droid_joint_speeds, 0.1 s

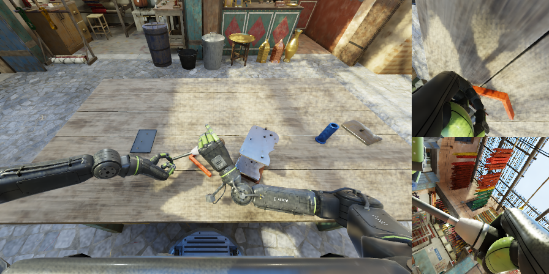R joints 36 37 -84 117 -85 -51 82, 439 10 167, 95 26 -15, -2 55 84, 0, tips 15 43 122, 21 49 125, 4 44 121, -12 47 122, -27 89 109. L joints 66 70 -96 128 76 -23 -137, 398 128 85, 77 -58 -26, 56 42 71, 0, tips 18 -39 106, 19 -52 108, 6 -45 63, -10 -43 56, -22 -41 51. Torso joints 373. Base. Head 0 50. Camera 99 1 577, 64 0 -77, 0 -100 0

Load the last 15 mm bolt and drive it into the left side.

[0.00, 0.00, 0.00, 0.00, 0.00, 0.00, 0.00, 1.00, 0.000, 0.000, 0.000, 0.000, 0.000, 0.000, 0.000, 0.000, 0.000, 0.000, 0.000, 0.000, 0.000, 0.000, 0.000, 0.00, 0.00, 0.01, 0.01, -0.03, -0.01, 0.04, 1.00, 0.000, 0.000, 0.000, 0.000, 0.000, 0.000, 0.000, 0.000, 0.000, 0.000, 0.000, 0.000, 0.000, 0.000, 0.000, 0.000, 0.000, 0.000, 0.00, 0.00, 0.00]
